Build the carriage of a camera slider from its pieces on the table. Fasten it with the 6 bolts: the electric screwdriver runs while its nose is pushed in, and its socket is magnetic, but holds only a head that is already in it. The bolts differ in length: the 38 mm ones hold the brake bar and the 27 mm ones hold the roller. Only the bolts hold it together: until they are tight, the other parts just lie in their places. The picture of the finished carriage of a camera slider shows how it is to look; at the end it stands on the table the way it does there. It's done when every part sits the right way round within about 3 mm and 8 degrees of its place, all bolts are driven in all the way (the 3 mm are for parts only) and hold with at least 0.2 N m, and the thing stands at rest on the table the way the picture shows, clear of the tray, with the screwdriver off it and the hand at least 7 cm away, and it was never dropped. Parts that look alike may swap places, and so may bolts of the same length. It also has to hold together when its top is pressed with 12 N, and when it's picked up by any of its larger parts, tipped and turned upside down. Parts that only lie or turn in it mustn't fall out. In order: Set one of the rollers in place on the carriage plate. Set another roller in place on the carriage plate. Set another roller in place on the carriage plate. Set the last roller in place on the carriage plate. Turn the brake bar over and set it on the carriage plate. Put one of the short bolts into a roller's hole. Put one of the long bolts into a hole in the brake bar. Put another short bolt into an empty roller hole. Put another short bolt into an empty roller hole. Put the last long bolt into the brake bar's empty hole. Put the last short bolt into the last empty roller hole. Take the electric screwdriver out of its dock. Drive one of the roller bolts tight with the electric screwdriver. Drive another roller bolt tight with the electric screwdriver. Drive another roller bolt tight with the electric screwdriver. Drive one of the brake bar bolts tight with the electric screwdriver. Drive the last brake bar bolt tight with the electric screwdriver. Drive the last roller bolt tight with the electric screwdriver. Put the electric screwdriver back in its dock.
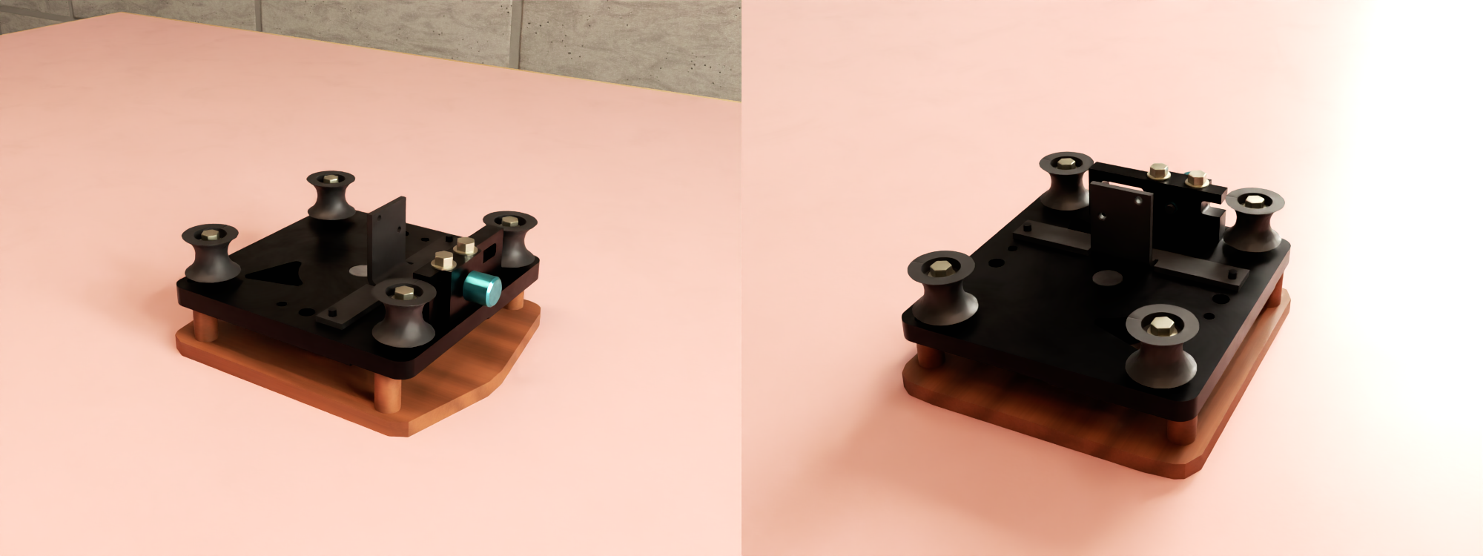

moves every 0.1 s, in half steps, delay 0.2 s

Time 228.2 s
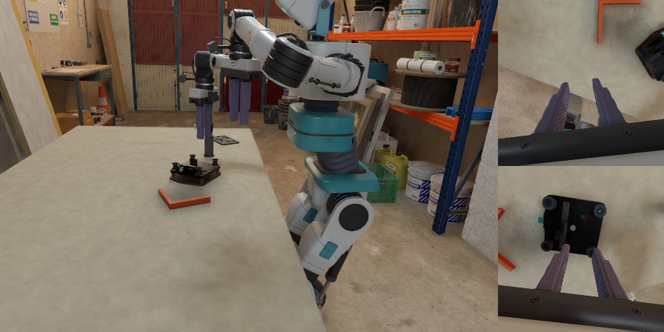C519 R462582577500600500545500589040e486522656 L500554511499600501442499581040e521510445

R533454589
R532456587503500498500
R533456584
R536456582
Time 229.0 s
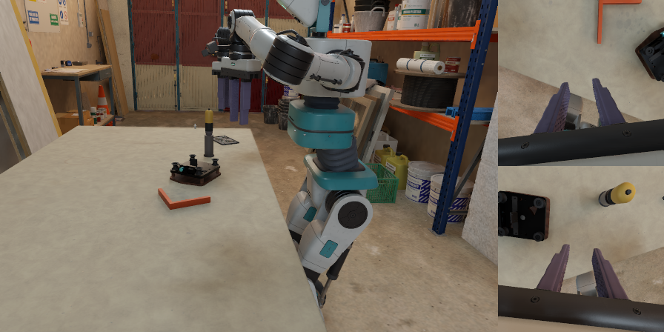C519 R478561614500600500545500589040e509514688 L500554511499600501442499581040e521509444

R525476548
R517486532
R510494518
R504498507502500499500
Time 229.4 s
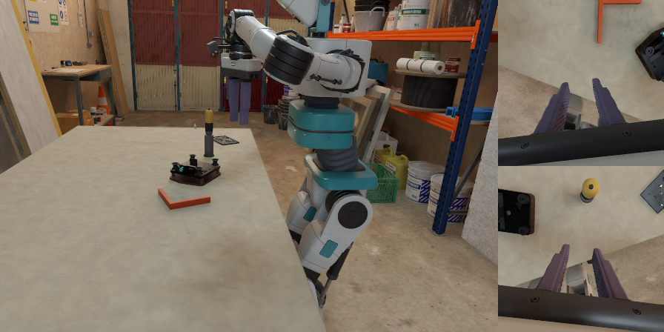C519 R484556624500600501545500589040e518514694 L500554511499600501442499581040e521509444

hold
R500500500
hold
hold
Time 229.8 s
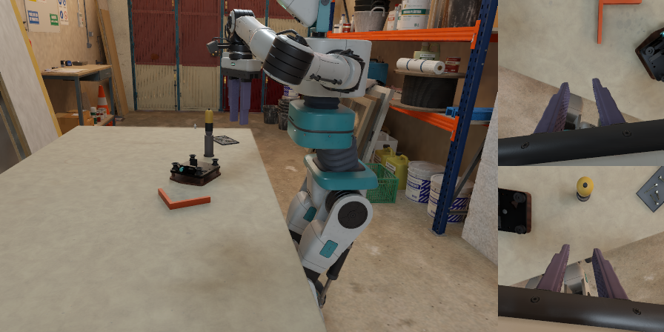C519 R485555626500600501545499589040e520513695 L500554511499600501442499581040e521509444

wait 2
R498500497 L502500499 B499500505
R494500492500498500500 L506500494500498500500 B497500513
R490500485500494500500 L510500486500494500500 B495500522
R488498479500494500500 L514500481500494500500 B493500530
R486500476500494500500 L515500480500494500500 B491500538
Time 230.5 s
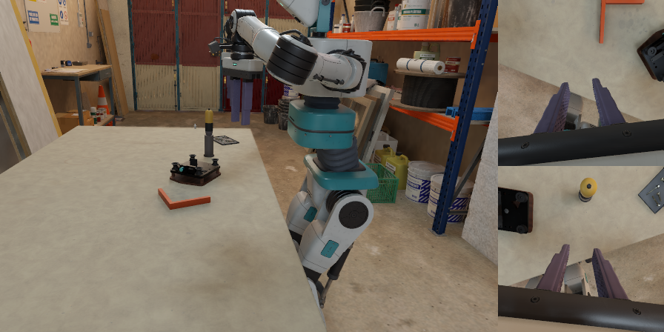C519 R484555623501600501543499590040e517513693 L502554509500600501440499580040e525509443

R486500476501492502500 L517500482500492500500 B490499546
R489500476501492502500 L518500483500494500500 B488499553
R493500478500494500500 L517500486500494500500 B487499558
R495500479500494500500 L515500487500494500500 B486499564
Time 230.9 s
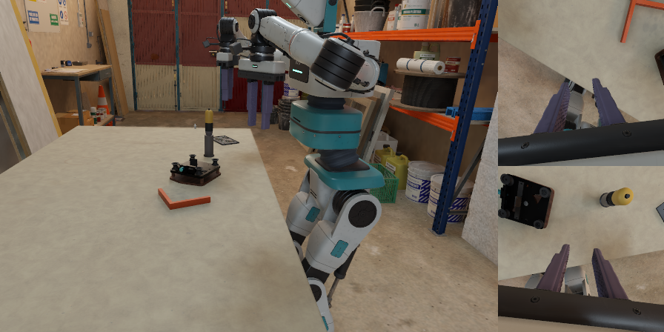C519 R479555607500600502527498596040e502513682 L517554498499600501427499568040e549509436

R494500480500494500500 L515500490500494500500 B484499569
R495500482500496500500 L515500490 B483499573
R500498486498496501500 L514498493500496500500 B483499576
R499500488 L509500496 B483499578
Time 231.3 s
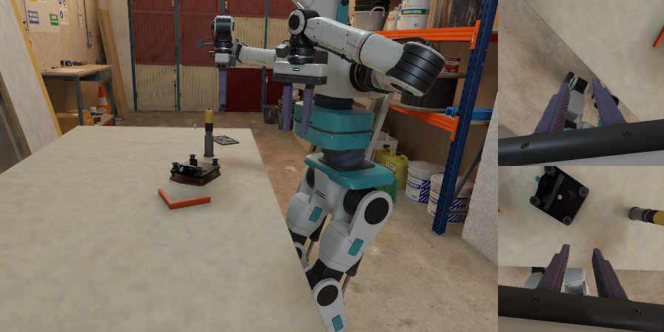C519 R479555584500600502502498600040e484513661 L542554487499600501413498549040e587510434

R499500491500498500500 L506500498499498498500 B482499579
R501500494 L506500498 B482499579
B482499579
B483498577
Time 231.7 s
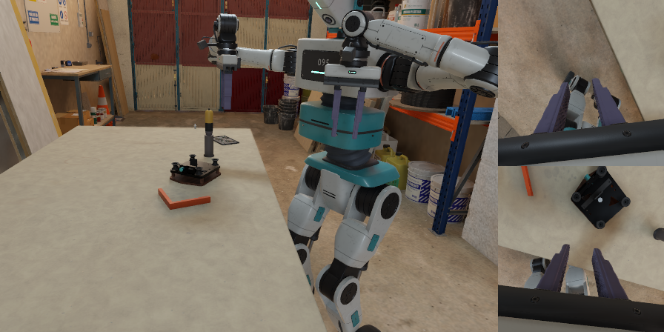C519 R487555556500600502473498596040e469513628 L576554482499600500402499521040e639510446

R498500504 L497500502 B483498575
R497500507 L491500501 B484499572
R498500508498502501500 L490500499500502500500 B485500567
R495500511500504500500 L490500499500504500500 B486499562
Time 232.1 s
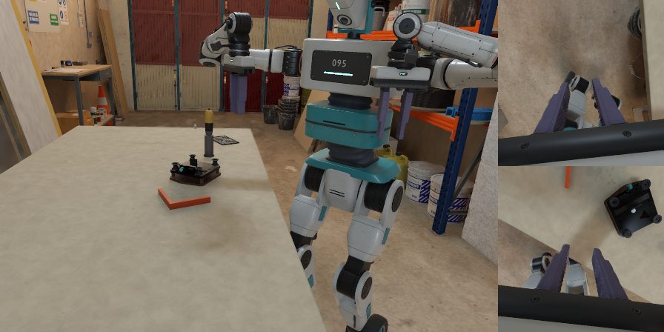C519 R500555538499600502451498587040e465513604 L604554487499600500400499497040e673510466

R492500513500504500500 L486500500500504500500 B487499556
R490500517500504500500 L482500498500504500500 B489499550
R489502519500506500500 L482500495500506500500 B491500542
R488502518500506500500 L481500496500506500500 B492500535
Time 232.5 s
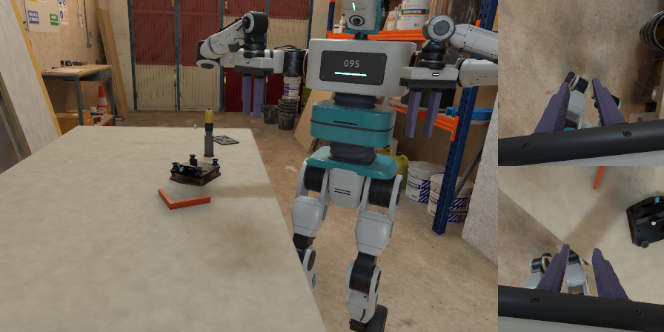C519 R512555528499600501437498578040e465513589 L622554494499600500402499481040e692510484

R486500519500506500500 L479500497500506500500 B494500527
R486500522500508500500 L478500496500506500500 B496500519
R484500523500508500500 L476500492500508500500 B498500510
R484500523500506500500 L474500493500508500500 B497500503
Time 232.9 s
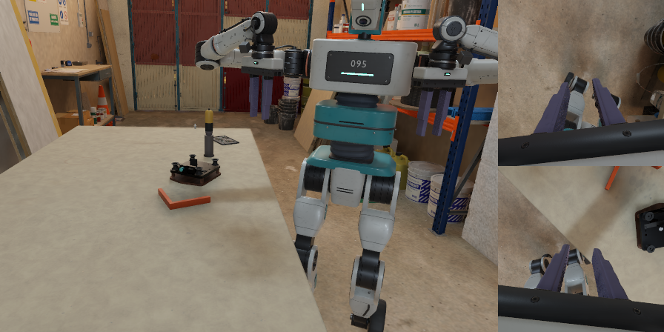C519 R516555526498600501433498574040e466513585 L628554498499600500403499476040e697510491

R486500522500506500500 L478500496500506500500 B489500500
R492500517 L484500498500504500500 B476500499
R499498513500502500500 B463500500
R500498507500502500500 L499498503 B453500500
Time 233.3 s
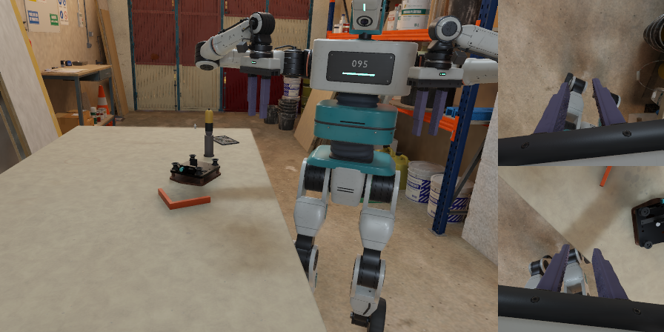C519 R514555532499600501436498577040e467514595 L625554500499600501402499480040e695509494

B446500500
B441500499
B439500499
L501498502 B440500500
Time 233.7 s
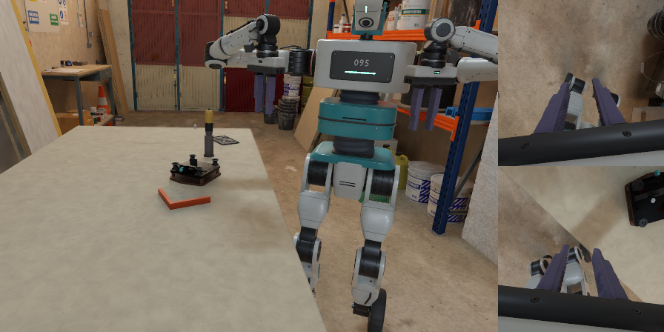C519 R522555554499600501437498578040e475514618 L632554521499600500402499481040e703509515

B443500500
B450500500
B459500500
B470500500
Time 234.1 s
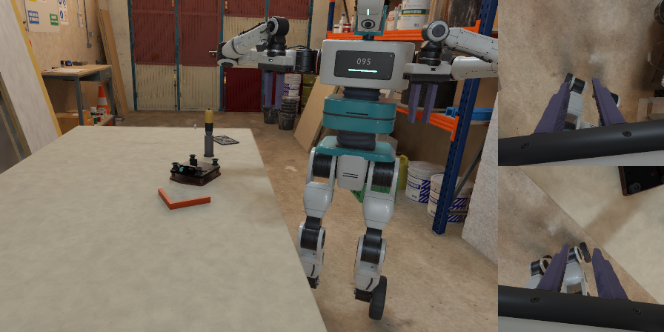C519 R531555579499600501437498578040e484514642 L642554546499600500402499481040e712509539

B483500499
hold
R497502499 L495502496500502500500 B501500495
R494500506500502500500 L492502496500504500500 B503500488
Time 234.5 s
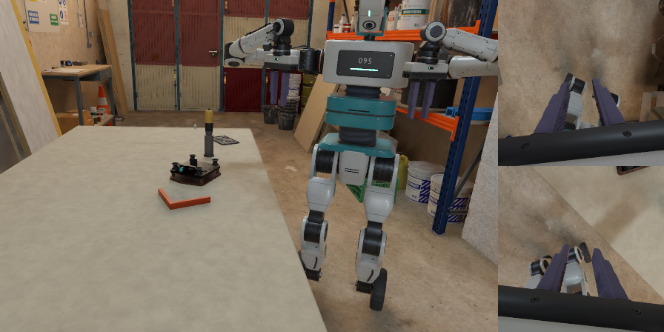C519 R535555590499600501437498578040e487514650 L645554557499600500402498481040e715509548

R491500516500504500500 L487500499500504500500 B504500480
R489500519500506500500 L480500499500506500500 B505500473
R489500519500506500500 L478500496502506499500 B506500466
R490500521500506500500 L479500497500506500500 B508500459
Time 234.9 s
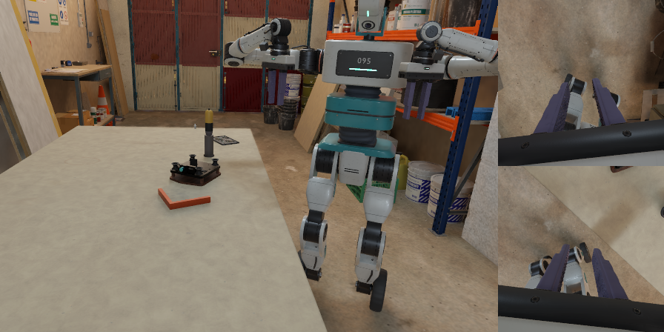C519 R531555593498600501441498581040e486514656 L640554554498600500401498486040e709509543

R491500523502506499500 L480500499500506500500 B509499453
R493500522502506499500 L478500500500506500500 B510499447
R493502519500506500500 L479500502500506500500 B511499441
R498500518500506500500 L484500501500506500500 B513500436
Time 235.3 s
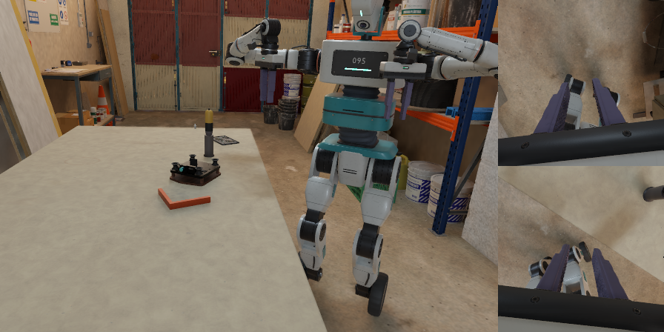C519 R521555609499600502459498591040e489515682 L620554549499600501400499506040e682509524

R500500517500504500500 L487500502498504501500 B514500432
R498500516500504500500 L487500502498504501500 B514499428
R497500514500504500500 L488500503500504500500 B515498425
R499500513500504500500 L489500505 B515499423
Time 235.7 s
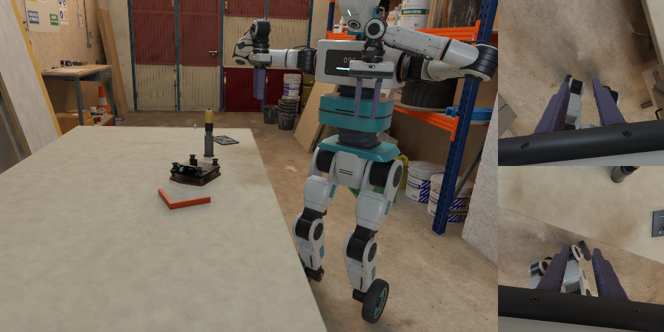C519 R513555627499600502479498598040e496515702 L597554548499600501404499527040e658509513

R501500509 L491500504500502500500 B516499421
R503500508500502500500 B516499419
R502500506 L497500502500502500500 B516499419
R501500504 L497500502 B516499419
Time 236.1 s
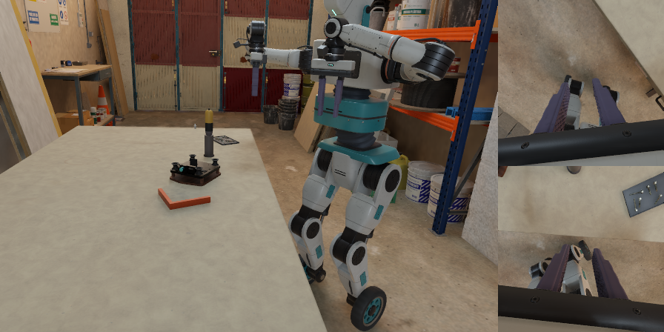C519 R509555651500600501505499600040e512515728 L569554552499600501414499551040e618508504

B516499420
R499500498 B516499422
R498500497 L502500499 B515499424
R497500495502498499500 L505500497 B514499427
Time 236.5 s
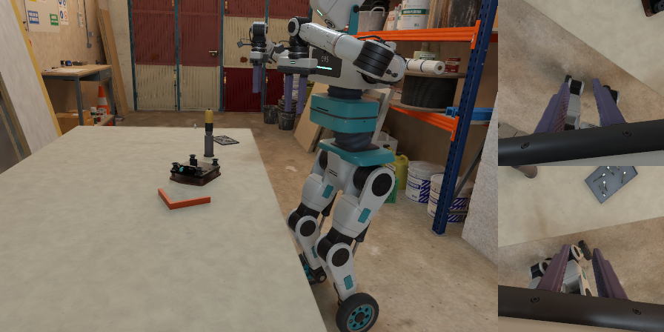C519 R511555677500600501534499594040e539515752 L540554565500600501433499574040e569508505

R497500495 L507500496501498502500 B514499431
R494500492500498500500 L507500493501496502500e512492492 B513499435
R492500491500496500500 L505500489500496500500 B512499439
R491500490500496500500 L505498489500496500500 B511499445
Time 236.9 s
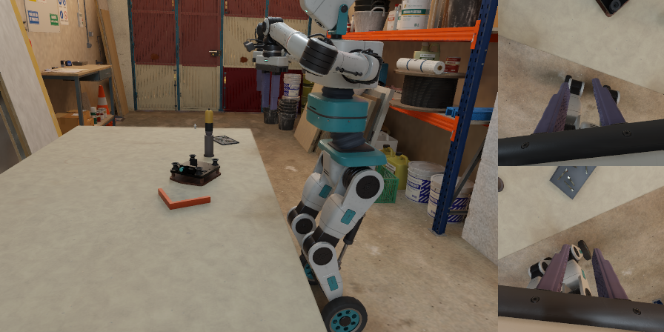C519 R516555695501600502553498585040e558514762 L522554579500600502450498586040e538508513

R489500488500496500500 L507500488500496500500 B510500451
R487500487500496500500 L509500484500494500500 B509500457
R486500486500494500500 L509500482500494500500 B507500464
R486500486500494500500 L508500483500494500500 B505500471
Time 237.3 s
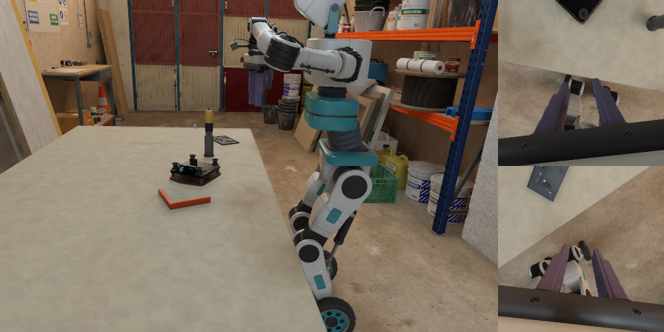C519 R521555705501600501563498578040e568514765 L512554590500600501461499592040e522508520

R484500487500494500500 L508500483500494500500 B504500478
R483500485500494500500 L507500481500494500500 B503500485
R482500483500494500500 L507500481500494500500 B502500492
R483500485500494500500 L508500480500494500500
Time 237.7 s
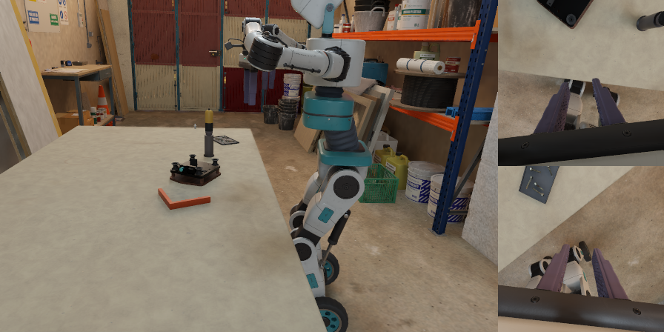C519 R522555709501600501567498574040e573514766 L507554594500600501465499594040e512508524

R485500488500494500500 L508500483500496500500
R489500491 L505500489500496500500
R494500494 L503500493
hold
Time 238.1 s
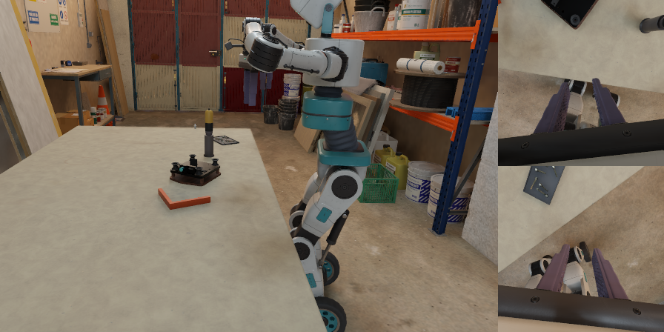C519 R519555706501600501564498577040e569514765 L508554591500600502463498593040e513509521

hold
hold
hold
hold
hold
